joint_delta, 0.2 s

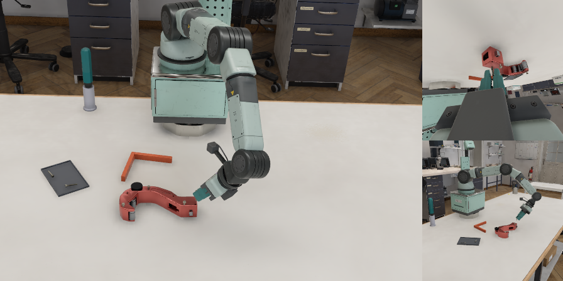R joints -21 73 -10 61 -14 80 -31, 507 27 88, -40 -51 -76, 79 -61 -1, 8. Camera 1730 -39 1091, -83 6 -56, 4 100 5

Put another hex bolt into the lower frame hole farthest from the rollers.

R500500500499500500500498
